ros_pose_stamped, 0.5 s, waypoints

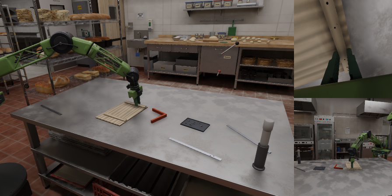R 1138 -22 15, 12 12 -98, 71 69 17, 20. Base. Camera 946 -1314 601, 18 91 -38, 98 -21 -3
pose: {position: {x: 1.1380, y: -0.0223, z: 0.0151}, orientation: {x: 0.388, y: 0.918, z: 0.081, w: 0.032}}
gripper: {position: 0.0204}
base: {forward: 0.0000, left: 0.0000, turn_left: 0.000}

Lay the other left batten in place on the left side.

pose: {position: {x: 1.1359, y: -0.0243, z: 0.0128}, orientation: {x: 0.388, y: 0.920, z: 0.056, w: 0.021}}
gripper: {position: 0.0100}
base: {forward: -0.0002, left: 0.0002, turn_left: 0.000}
